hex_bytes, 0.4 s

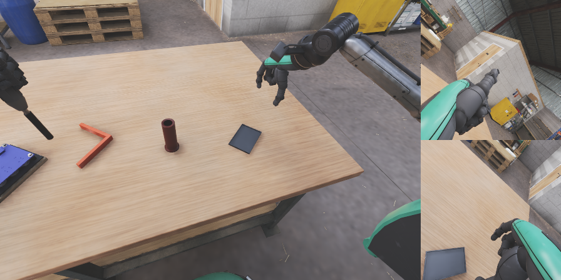R 179 332 468, 0 100 0, -39 0 92, 47, tips 15 4 123, 15 90 124, 7 43 74, -10 40 66, -21 39 60. L -328 189 337, 91 -13 39, 40 16 -90, 0, tips 67 -95 80, 22 -37 72, 5 -32 67, -11 -31 66, -29 -43 74. Base. Head -18 42. Camera 518, 3 76 65, 100 -4 0

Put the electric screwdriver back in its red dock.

8008008008008008008248008008008008008008008008008008008008008008007CB840BB38A07C8807FF6800800800800800800800800800800800800800800800800800800800800
